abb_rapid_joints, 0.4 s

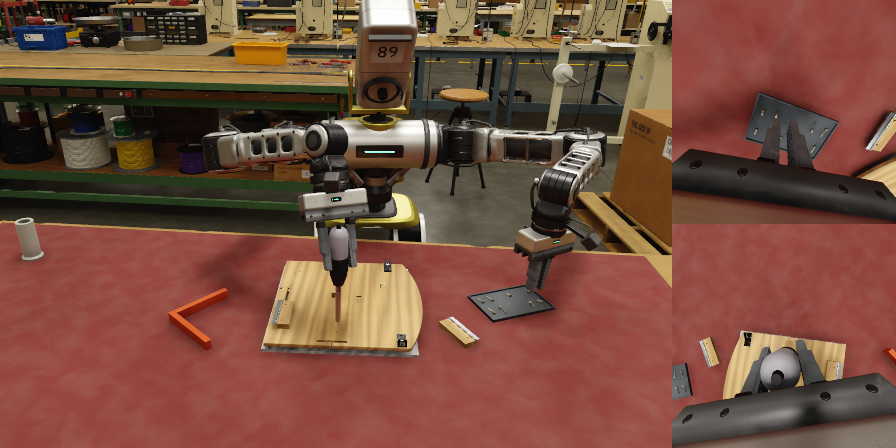R joints 103 27 -83 78 -96 84 -144, 587 -111 176, 41 11 -90, 26 -97 0, 33. L joints 103 53 -100 91 -80 91 -117, 476 284 63, -2 -4 -100, 44 -90 2, 10. Torso joints 231. Base. Camera 1408 -137 628, -91 2 -42, 2 100 0
T_ROB_R: MoveAbsJ [102.9,27.5,-83.0,77.9,-96.4,84.4,-144.0], vmax, fine, tool0;
T_ROB_R: g_MoveTo 32.8;
T_ROB_L: MoveAbsJ [103.0,53.4,-99.6,91.0,-79.8,90.5,-116.9], vmax, fine, tool0;
T_ROB_L: g_MoveTo 10.4;
Set_torso [231.1];
Set_base [0.0,0.0,0.0];

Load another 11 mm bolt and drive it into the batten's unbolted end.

T_ROB_R: MoveAbsJ [102.9,27.5,-83.0,78.0,-96.3,84.5,-144.0], vmax, fine, tool0;
T_ROB_R: g_MoveTo 23.5;
T_ROB_L: MoveAbsJ [100.7,55.2,-100.8,93.7,-84.1,87.4,-118.7], vmax, fine, tool0;
Set_base [-0.1,0.0,0.0];
